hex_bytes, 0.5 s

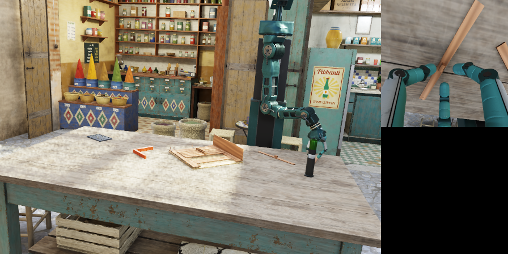R 734 552 1776, 0 100 4, -84 -2 54, 35, tips 0 -25 152, 22 13 152, -22 13 152. Base. Camera 605, 1 23 97, 100 -5 0

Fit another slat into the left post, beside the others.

7AB7A785B82F85579AC41800800800800800800800800800800800800
